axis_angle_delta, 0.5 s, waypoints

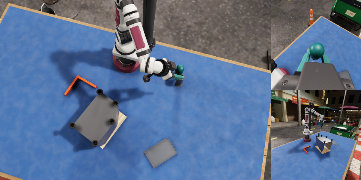R 127 293 304, -34 54 -77, 84 54 1, 34. Camera 560 228 1307, -29 -10 -95, -29 96 -1

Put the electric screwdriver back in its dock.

position: -7.3 3.2 -3.7; rotation: 0.03 0.01 1.00 11.7; gripper: 2.4
